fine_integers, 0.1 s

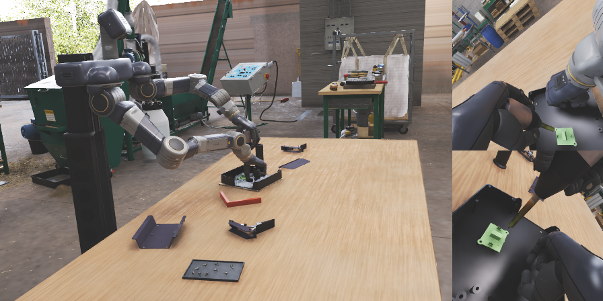R 574 57 15, 0 0 -100, 64 77 0, 3, tips 18 34 107, 18 60 108, 6 44 74, -10 40 66, -22 39 60. L 549 132 155, 0 -1 -100, -99 17 0, 27, tips 15 -24 124, 24 -66 126, 6 -67 125, -10 -43 56, -22 -42 51. Base. Camera 683 -1692 580, -12 96 -23, 99 11 -6
57397,5706,1495,-10760,-29508,35,258,1757,3423,10684,1821,6012,10817,632,4351,7426,-976,4038,6578,-2150,3878,5964,54896,13163,15510,20167,-24005,86,2690,1517,-2441,12396,2417,-6586,12567,597,-6675,12477,-1017,-4272,5572,-2174,-4157,5103,0,0,0

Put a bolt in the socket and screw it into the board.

57386,5707,1505,-10760,-29509,35,247,1753,3431,10683,1818,5997,10807,639,4371,7382,-980,4038,6531,-2137,3873,5960,54897,13166,15609,20176,-24006,86,1201,1714,-4340,11799,2303,-5761,12305,594,-5922,12227,-1066,-4236,5574,-2135,-4155,5114,1,-4,-1
